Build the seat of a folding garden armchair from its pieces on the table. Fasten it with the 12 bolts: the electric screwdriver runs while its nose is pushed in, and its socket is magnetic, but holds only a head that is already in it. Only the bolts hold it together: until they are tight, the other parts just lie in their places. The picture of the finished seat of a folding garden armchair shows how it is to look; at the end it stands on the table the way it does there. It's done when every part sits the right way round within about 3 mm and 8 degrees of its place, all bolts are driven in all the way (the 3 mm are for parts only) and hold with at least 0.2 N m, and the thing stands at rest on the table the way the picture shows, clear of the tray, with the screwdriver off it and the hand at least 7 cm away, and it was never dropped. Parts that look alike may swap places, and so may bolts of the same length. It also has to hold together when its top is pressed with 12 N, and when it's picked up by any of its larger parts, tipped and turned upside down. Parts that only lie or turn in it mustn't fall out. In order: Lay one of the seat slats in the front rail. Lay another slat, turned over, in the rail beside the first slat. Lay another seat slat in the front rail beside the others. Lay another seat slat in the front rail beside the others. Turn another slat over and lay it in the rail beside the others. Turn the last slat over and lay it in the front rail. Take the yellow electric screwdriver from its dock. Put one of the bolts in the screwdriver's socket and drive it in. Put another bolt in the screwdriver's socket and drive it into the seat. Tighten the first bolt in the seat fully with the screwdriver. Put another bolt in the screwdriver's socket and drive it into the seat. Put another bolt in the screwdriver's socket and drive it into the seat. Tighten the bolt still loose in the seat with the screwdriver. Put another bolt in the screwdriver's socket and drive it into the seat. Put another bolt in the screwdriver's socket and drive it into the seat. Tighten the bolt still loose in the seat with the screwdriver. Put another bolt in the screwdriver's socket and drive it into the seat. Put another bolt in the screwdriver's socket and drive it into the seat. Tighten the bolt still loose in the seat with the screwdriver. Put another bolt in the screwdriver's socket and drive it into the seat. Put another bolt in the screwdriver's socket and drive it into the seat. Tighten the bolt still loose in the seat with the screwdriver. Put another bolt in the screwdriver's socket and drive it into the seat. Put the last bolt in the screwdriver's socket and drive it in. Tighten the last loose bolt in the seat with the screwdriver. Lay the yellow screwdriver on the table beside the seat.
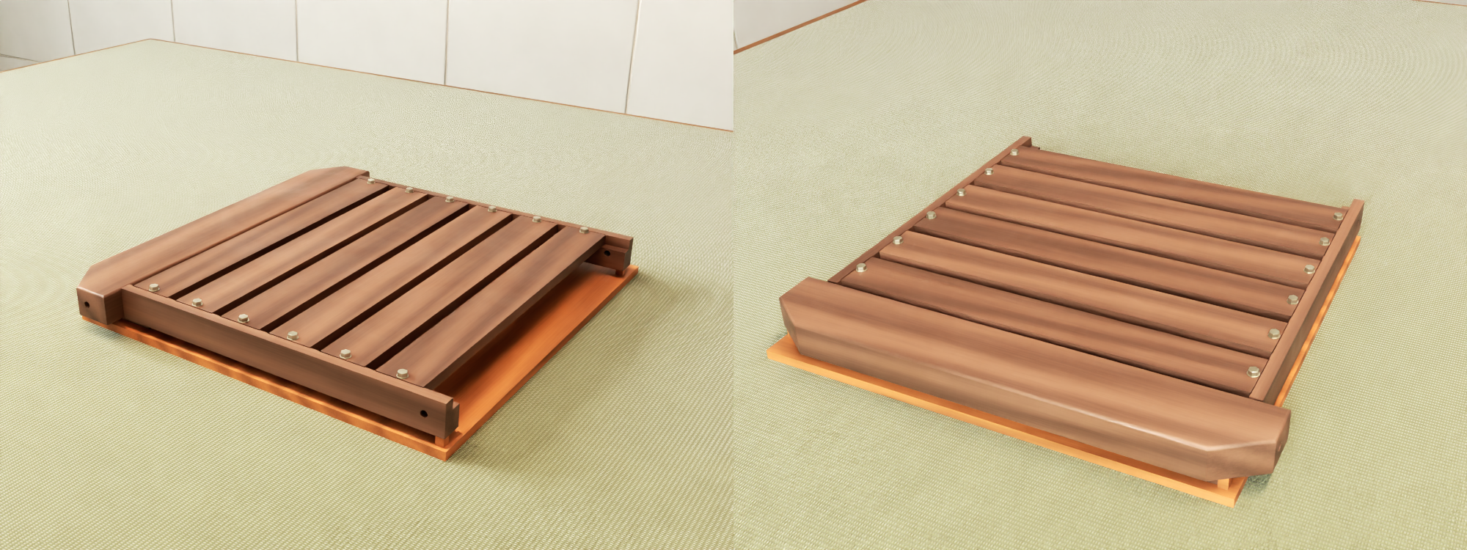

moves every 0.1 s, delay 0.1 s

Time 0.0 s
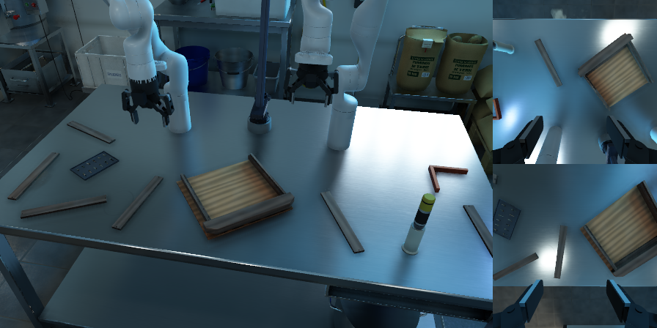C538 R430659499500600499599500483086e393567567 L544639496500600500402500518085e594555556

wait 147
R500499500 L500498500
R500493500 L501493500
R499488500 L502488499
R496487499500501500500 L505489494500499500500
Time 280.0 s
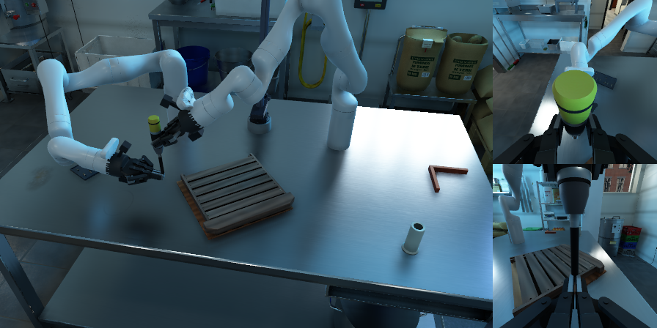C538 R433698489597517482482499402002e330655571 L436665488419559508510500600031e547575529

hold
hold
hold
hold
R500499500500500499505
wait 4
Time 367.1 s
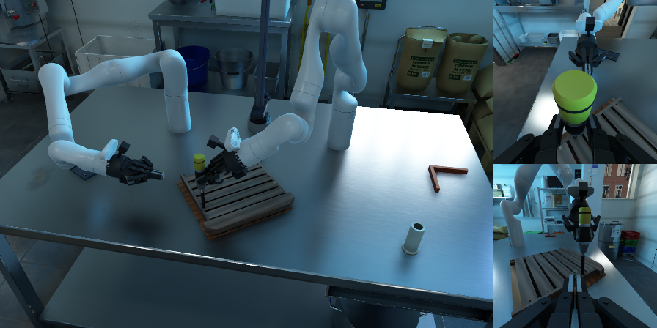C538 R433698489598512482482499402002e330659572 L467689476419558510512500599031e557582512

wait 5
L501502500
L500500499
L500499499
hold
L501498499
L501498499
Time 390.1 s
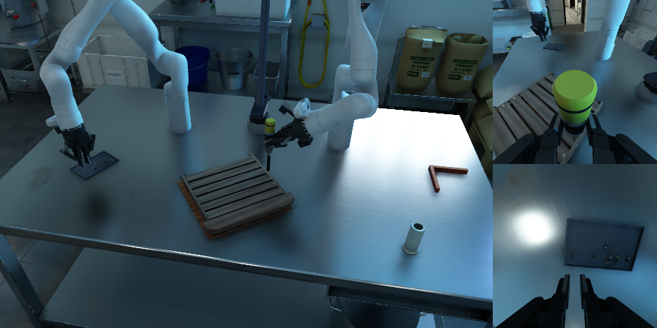C538 R358714524502600499558500581015e396573555 L519683514426558533541500591031e581567525

R499515501501505502500
R500515501500502501500
R500510500
R500506500
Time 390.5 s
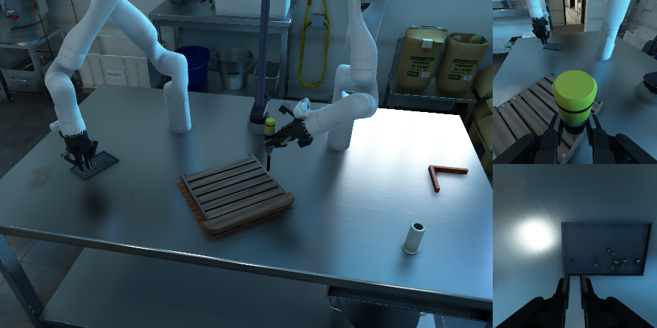C538 R357720525501600500562500578015e395575551 L519683514426558533541500591031e581567525

hold
R500501500
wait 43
R499502501 L501501499
R498505501 L502503499
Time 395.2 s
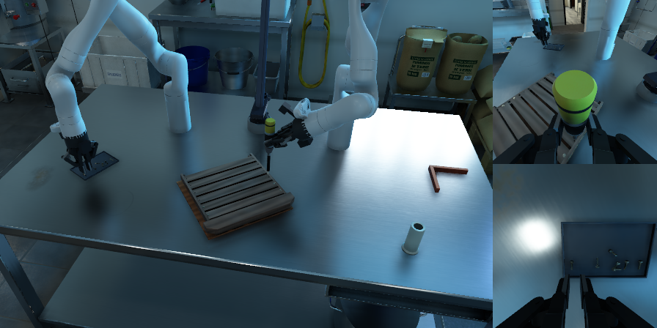C538 R357720525500600499562500579015e395576551 L519683514426558533541500591031e581567525

R498507502 L502505498
R498507501 L501505498
R498506501 L500504499
R499506501 L500503500
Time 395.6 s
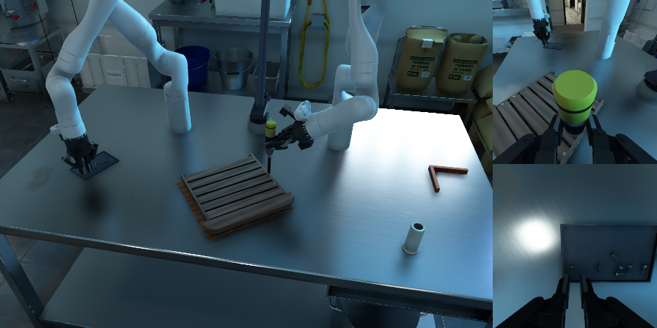C538 R356723525501600500562500578015e392577550 L520685513426558533541500591031e581568522

R499505501 L500502500
R500504501 L500502500
R500502500
R500502500 L500502500
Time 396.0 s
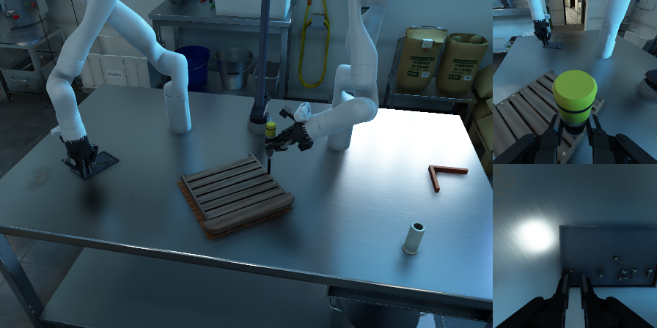C538 R356725525501600499562500578015e392578549 L520686513426558534541500591031e581569522

L500502499
R500500500500500500494 L500501498
R500500500 L501501498
L501502498499500500500
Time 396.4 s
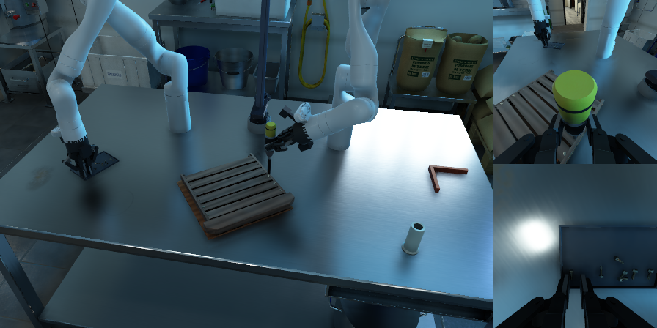C538 R356725525501600499562500578008e391578549 L520686513426558534542500591031e581569522

L502502499
R500501500 L502502500
R499502500 L502502501
R499502500 L501502501
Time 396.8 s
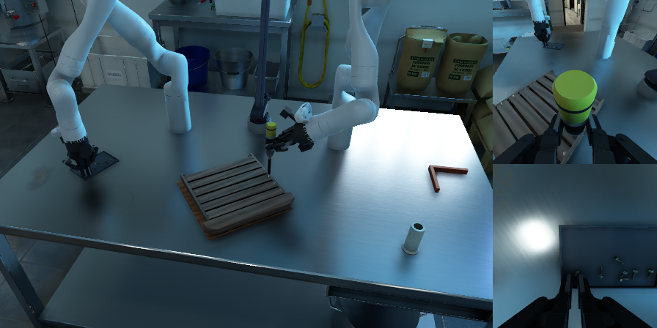C538 R356726525500600499562500578008e391579549 L520686513426558534542501591031e581569521

R499502500 L499502500
R500502500 L498502499
L499503498
R501502500500500500495 L500503497
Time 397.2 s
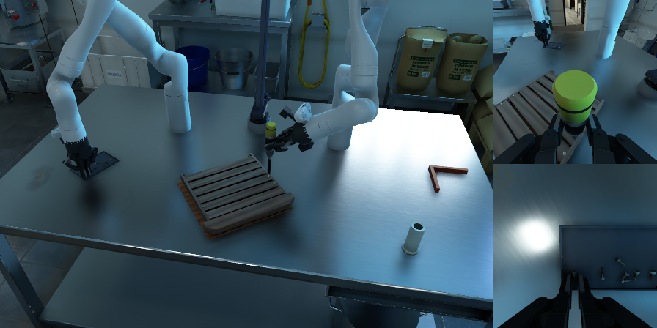C538 R356726525500600499562500578008e391579549 L520686513426558534542500591031e581569522

L502503498
hold
R500502500500500500494 L501502501
L499500502
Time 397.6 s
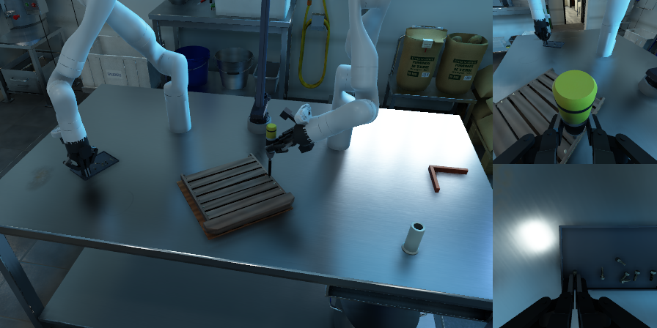C538 R356726525500600499562500578002e391579549 L520687513426558533542501591031e581569521

hold
hold
hold
hold
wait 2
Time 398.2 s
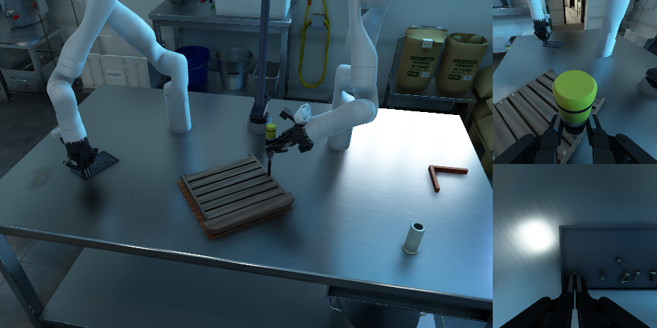C538 R356726525500600499562500578002e391579549 L520687513426559533542501591031e581569521

hold
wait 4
R500501501
R500499501 L499500501
R500496501
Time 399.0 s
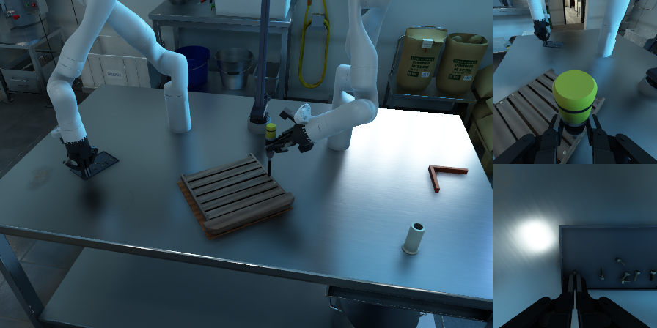C538 R356726525500600499562500579002e391579549 L520687513426559533542501591031e581569521

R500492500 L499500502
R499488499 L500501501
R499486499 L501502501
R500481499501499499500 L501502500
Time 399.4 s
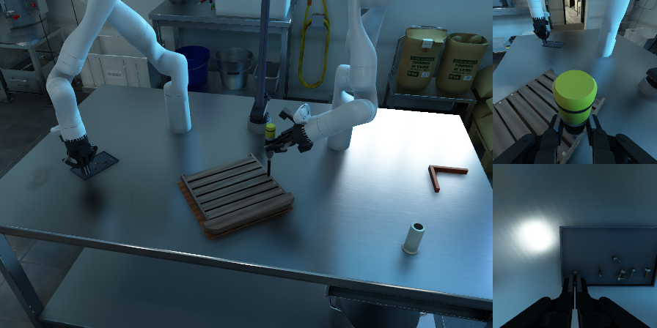C538 R356723525500600499562501578002e393576551 L520687514426559533542501591031e580570521

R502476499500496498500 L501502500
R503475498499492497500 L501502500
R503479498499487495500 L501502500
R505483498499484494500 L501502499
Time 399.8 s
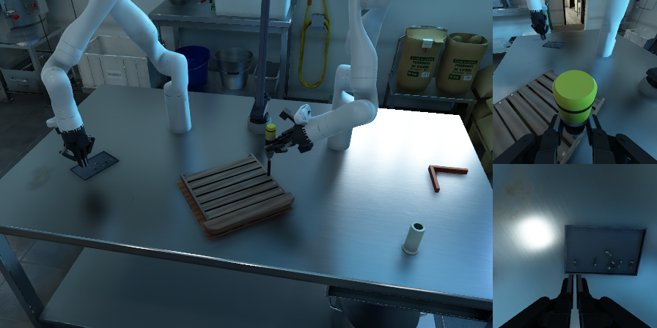C538 R357713525503600499555499583004e395572557 L520688514426558533542501591031e581570520

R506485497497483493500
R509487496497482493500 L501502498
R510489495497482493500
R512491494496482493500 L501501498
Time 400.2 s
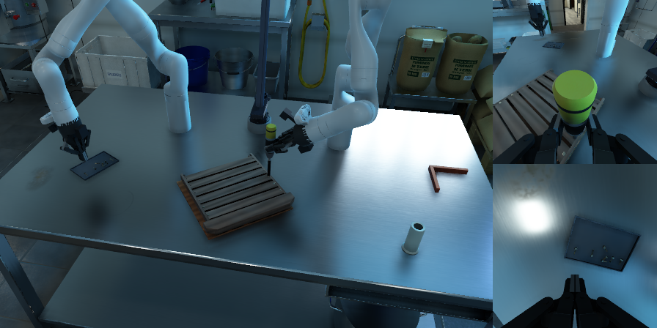C538 R360707523513599498532498595000e391571562 L520688513426558534542501591031e581570520

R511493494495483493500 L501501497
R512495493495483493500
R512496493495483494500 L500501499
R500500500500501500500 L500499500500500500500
